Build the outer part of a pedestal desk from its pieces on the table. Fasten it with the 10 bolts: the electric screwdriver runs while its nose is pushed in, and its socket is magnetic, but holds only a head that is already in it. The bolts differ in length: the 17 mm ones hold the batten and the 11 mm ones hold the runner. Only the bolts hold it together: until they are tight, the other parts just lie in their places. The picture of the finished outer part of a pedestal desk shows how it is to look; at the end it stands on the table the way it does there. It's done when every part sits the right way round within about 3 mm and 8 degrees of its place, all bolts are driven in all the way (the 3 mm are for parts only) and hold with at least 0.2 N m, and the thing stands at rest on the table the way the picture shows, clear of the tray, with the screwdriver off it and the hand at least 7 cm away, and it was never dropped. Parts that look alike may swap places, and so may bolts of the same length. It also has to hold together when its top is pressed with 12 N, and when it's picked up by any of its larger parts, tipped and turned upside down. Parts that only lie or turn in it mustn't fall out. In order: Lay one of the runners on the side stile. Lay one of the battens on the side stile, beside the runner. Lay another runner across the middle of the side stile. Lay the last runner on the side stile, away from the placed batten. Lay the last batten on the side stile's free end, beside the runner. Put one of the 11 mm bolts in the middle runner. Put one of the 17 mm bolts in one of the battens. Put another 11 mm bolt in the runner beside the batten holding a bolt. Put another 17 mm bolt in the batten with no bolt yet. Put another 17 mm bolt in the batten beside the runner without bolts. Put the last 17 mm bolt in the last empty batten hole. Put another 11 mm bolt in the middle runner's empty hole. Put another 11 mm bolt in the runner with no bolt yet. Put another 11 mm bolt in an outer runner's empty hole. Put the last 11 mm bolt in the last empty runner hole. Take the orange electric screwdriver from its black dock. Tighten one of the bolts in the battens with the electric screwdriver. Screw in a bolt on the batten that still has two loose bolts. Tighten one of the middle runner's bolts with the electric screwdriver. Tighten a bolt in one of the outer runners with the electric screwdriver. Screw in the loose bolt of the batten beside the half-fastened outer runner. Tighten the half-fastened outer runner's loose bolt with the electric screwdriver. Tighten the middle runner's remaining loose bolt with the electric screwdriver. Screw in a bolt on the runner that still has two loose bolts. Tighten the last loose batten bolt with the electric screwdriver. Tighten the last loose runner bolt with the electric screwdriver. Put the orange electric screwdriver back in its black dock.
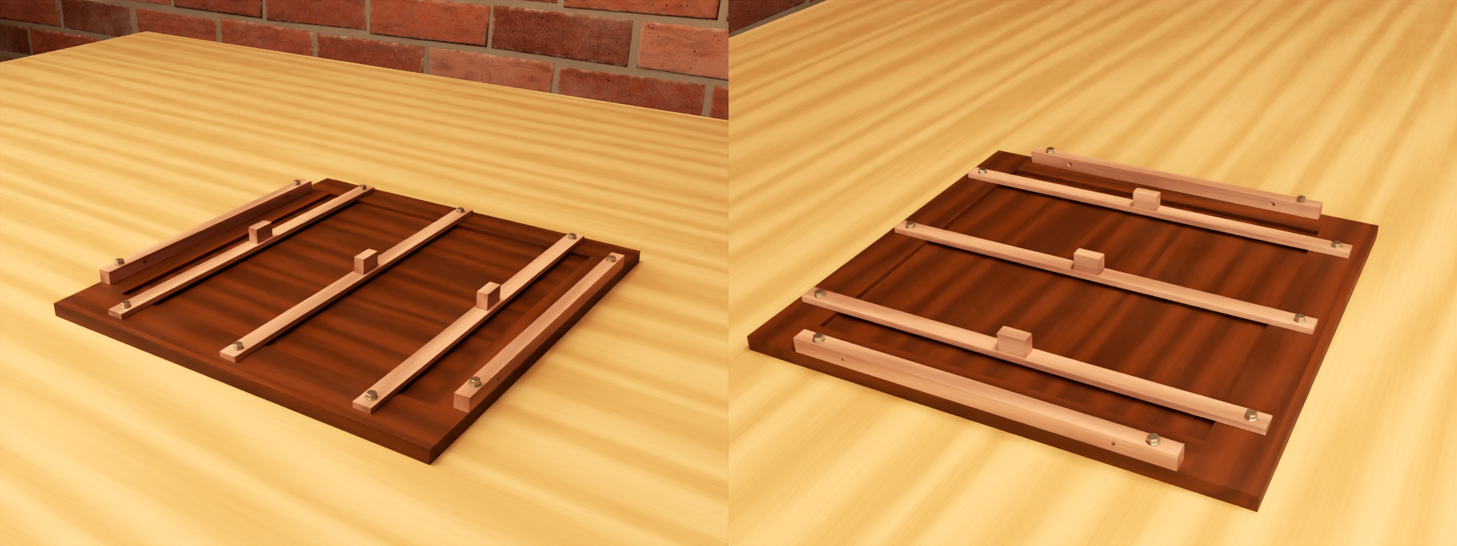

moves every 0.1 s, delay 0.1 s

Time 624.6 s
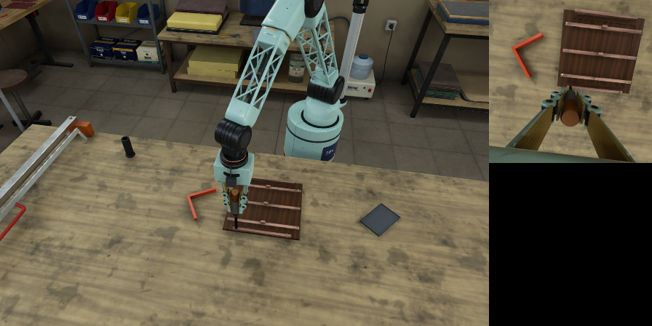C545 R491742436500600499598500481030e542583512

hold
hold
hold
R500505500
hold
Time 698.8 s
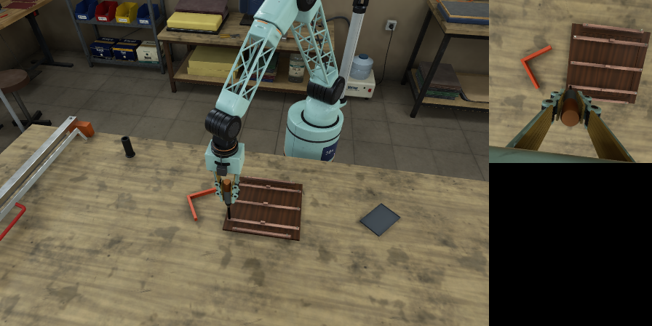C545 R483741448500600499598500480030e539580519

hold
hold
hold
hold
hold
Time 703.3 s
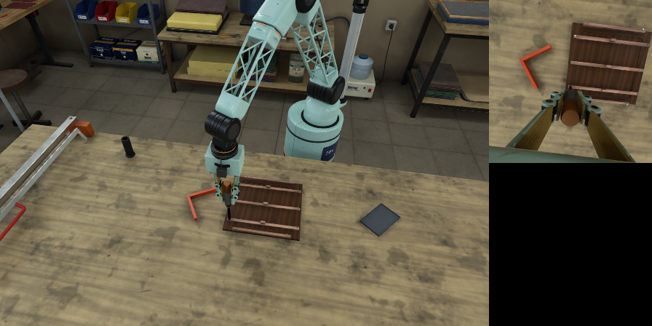C545 R483743448501600499598499481030e538581518

hold
hold
hold
hold
hold
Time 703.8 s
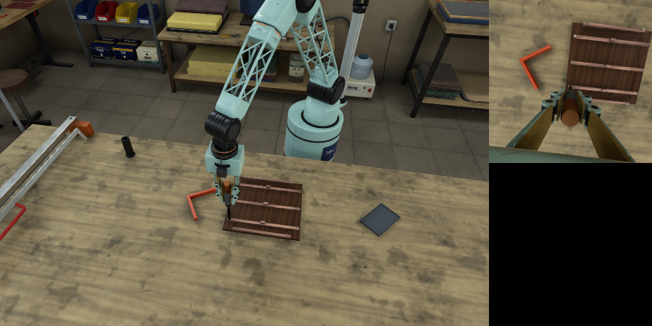C545 R483743448500600499598499481030e538581518

hold
hold
hold
hold
hold
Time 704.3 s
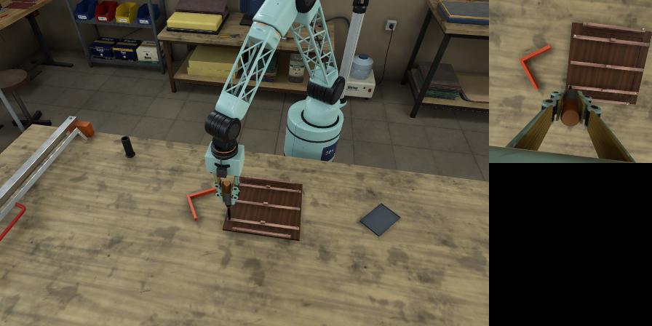C545 R483743448500600499598499481030e538581518

R500502500
R500497500
R503496500500500503500
R508499499501500506500
R512499497502500509500
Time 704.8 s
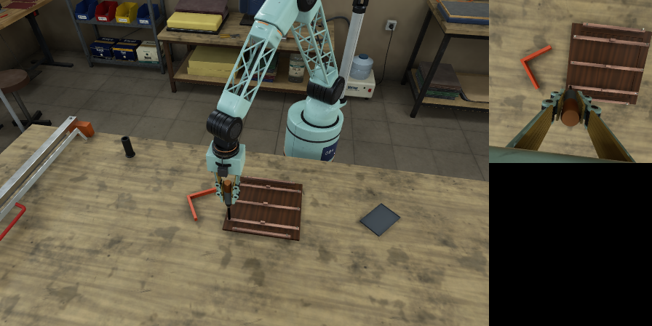C545 R484742448498600499598502480030e539581519

R513500497502500509500
R514500497502500508500
R514501498502500508500
R514501498503500508500
R514501498503500507500
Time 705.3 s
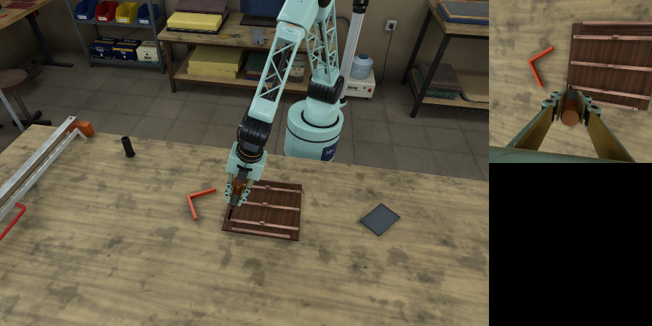C545 R491743446477597502595523481030e551577517

R514502498503501507500
R513503498503501507500
R512502498503501506500
R509502499503501505500
R507499499502500503500
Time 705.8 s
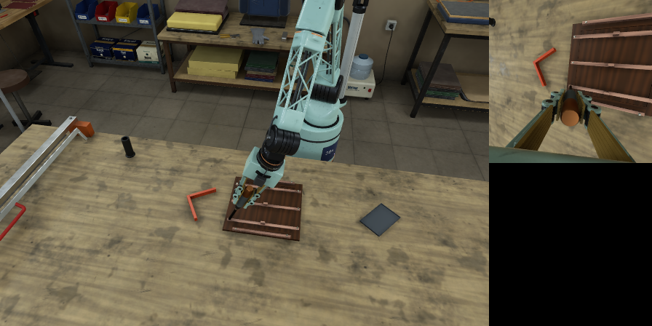C545 R498745445461592507590540481030e561578510

R504496499
R503495500
hold
hold
R500499500
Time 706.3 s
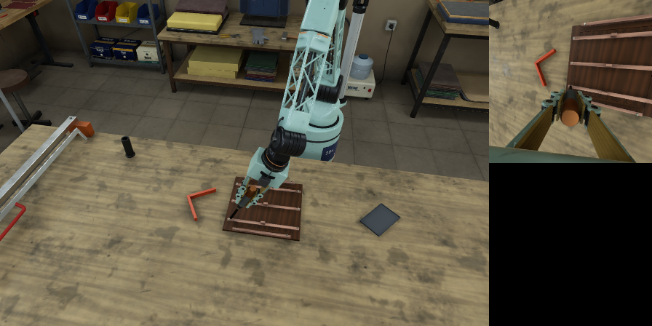C545 R499744445460591507590540482030e562577510

hold
hold
hold
hold
hold
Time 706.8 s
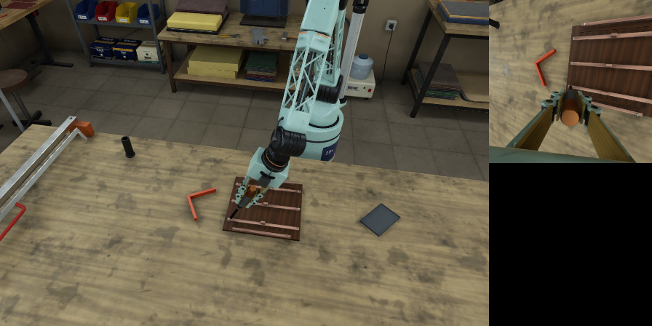C545 R499744445460591507590540482030e563577510

hold
hold
hold
hold
hold
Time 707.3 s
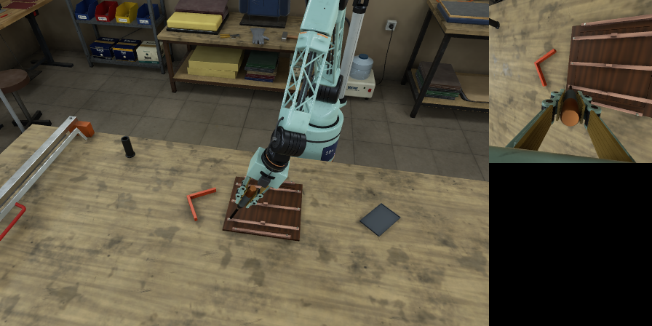C545 R499744445460591507590540482030e563577510

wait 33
R500498500
R500493501
R501485500500500499500
R503473499500500498500
R508465496499500495500
R520462491499500492500
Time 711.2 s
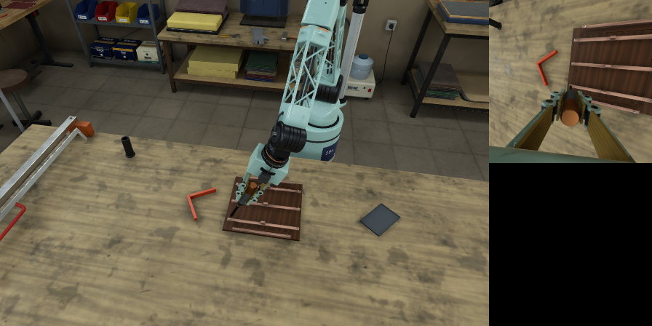C545 R500735445462592507590539482030e565573517

R531466485498500490500
R541475481498500489500
R546484478498500488500
R549492477498500488500
R549498478498500487500
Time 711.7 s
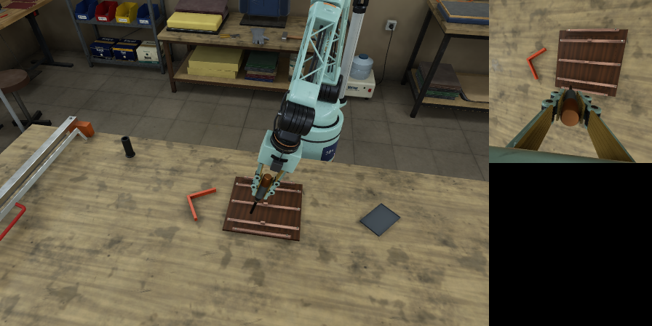C545 R520722436478598503596522481030e571569521

R546506478497500487500
R540515480497500487500
R528523485498500489500
R515526491498500492500
R506522497498500495500
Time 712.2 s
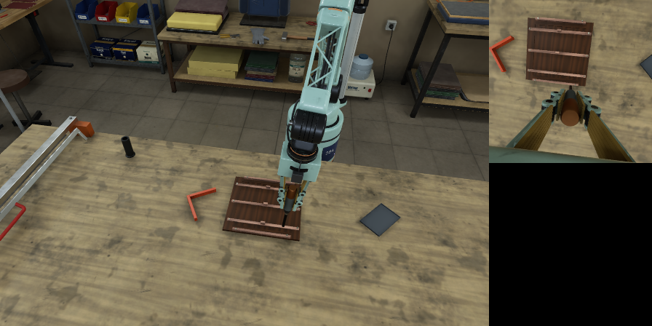C545 R539727426495600501598505481030e572572515

R502514500
R500506502
hold
hold
hold
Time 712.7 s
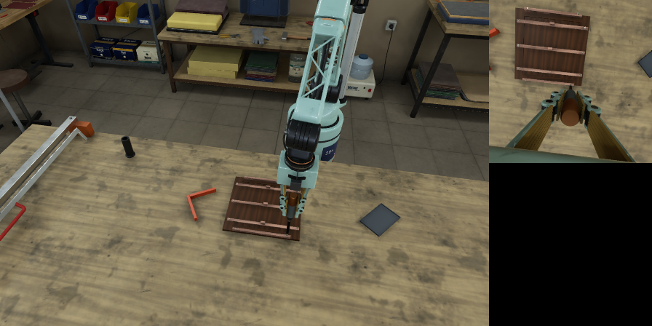C545 R540734426499600499598500481030e570574513

hold
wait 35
R500500500
R500502501
R501505502
R501506503
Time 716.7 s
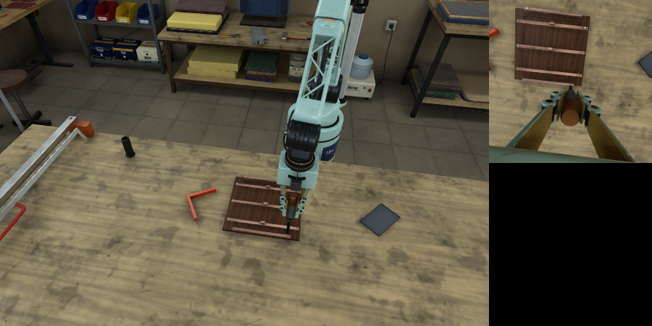C545 R541735426499600499598500481030e570575512

R500506502
R500505501
R500504500
R500502500
hold
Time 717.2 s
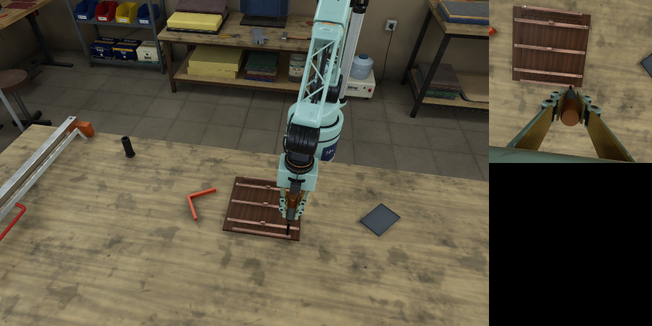C545 R541738426499600499598500481030e569576511

hold
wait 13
R500502500
R500506500
R500505500
R500502500
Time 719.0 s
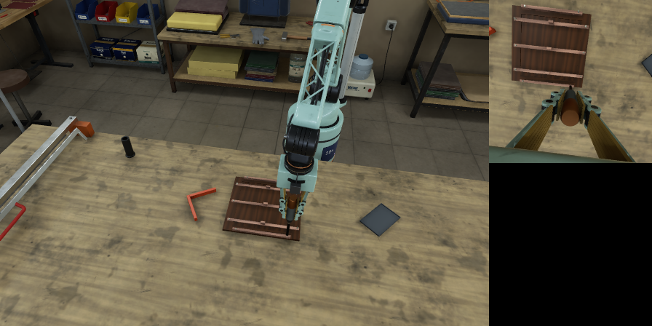C545 R541739427500600500598500481030e569576510

R500500501
R500499500
hold
R500499500
hold
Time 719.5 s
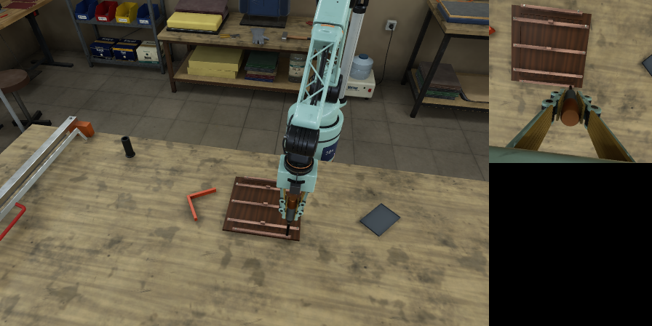C545 R541739427500600499598500481030e569576510

hold
hold
hold
hold
R499500500
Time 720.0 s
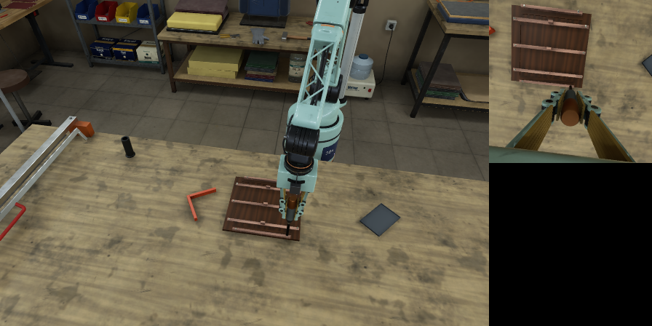C545 R541739427499600499598500481030e569576510

R500502500
R500505500
R500507500
hold
hold
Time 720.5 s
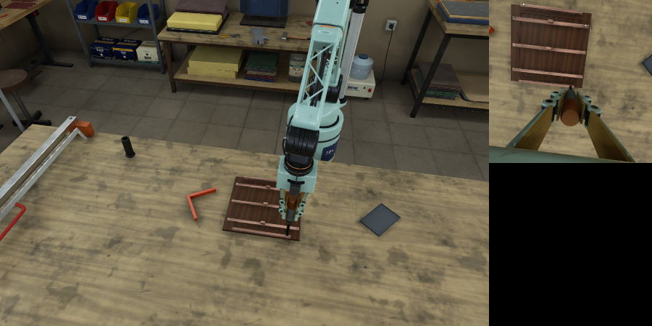C545 R541740427500600499598500481030e569576510

R500504500
hold
hold
R500504500
hold
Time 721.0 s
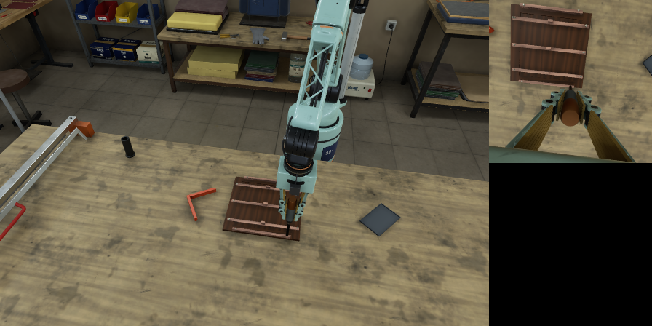C545 R541740427500600499598500481030e569576509

hold
R500505500
hold
R500504500
hold
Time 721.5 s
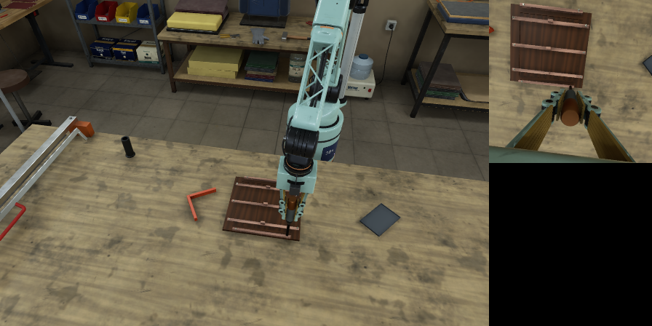C545 R541741427500600499598500481030e569577509

R500504500
R500505500
hold
hold
hold
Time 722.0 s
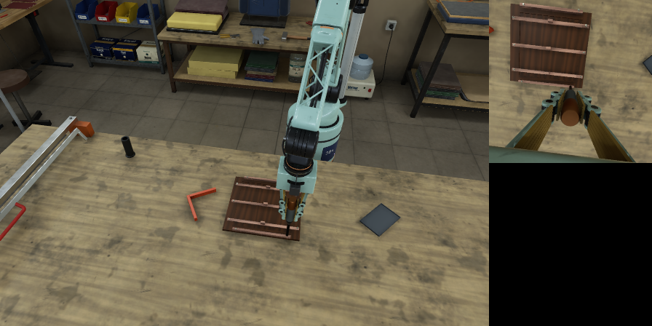C545 R541741427500600499598500481030e569577509

hold
hold
hold
R500505500
hold
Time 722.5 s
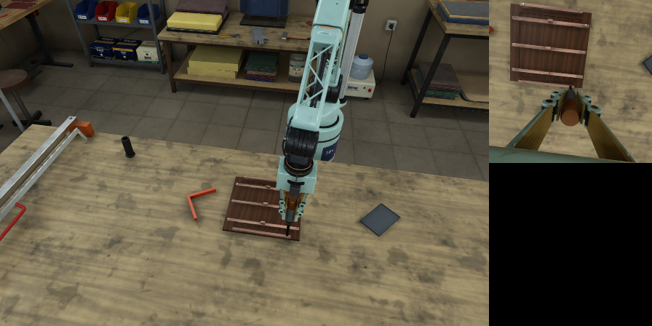C545 R541741427500600499598500481030e569577509

hold
hold
hold
hold
R500505500
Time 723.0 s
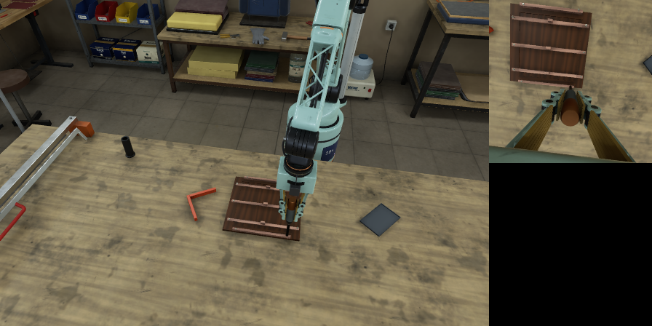C545 R541741427500600499598500481030e569577509

hold
hold
hold
hold
hold
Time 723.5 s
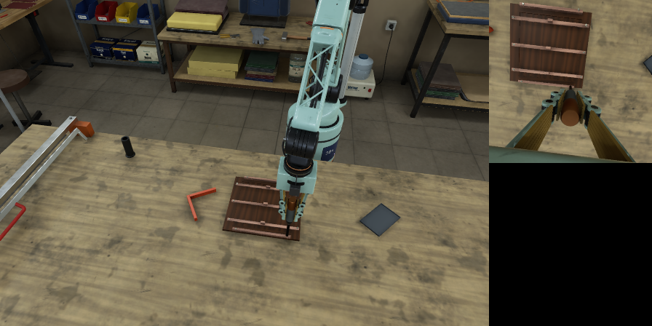C545 R541741427500600499598500481030e569577509

R500505500
hold
hold
R500505500
hold
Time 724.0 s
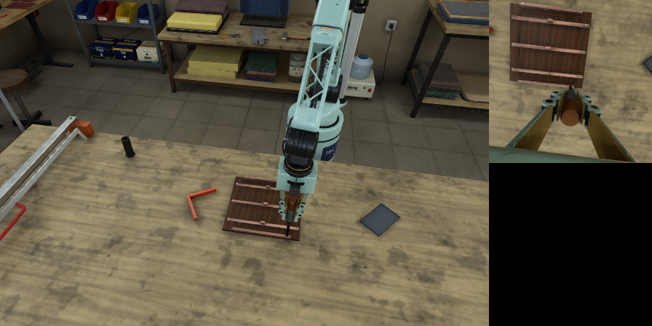C545 R541741427500600499598500481030e568577509

hold
R500505500
hold
R500505500
hold
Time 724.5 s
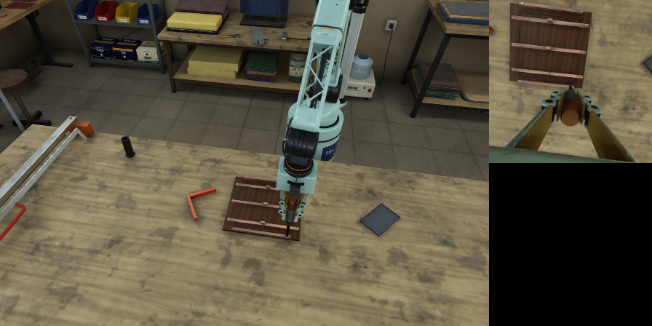C545 R541742427500600499598500481030e568577509

R500506500
hold
R500505500
hold
hold
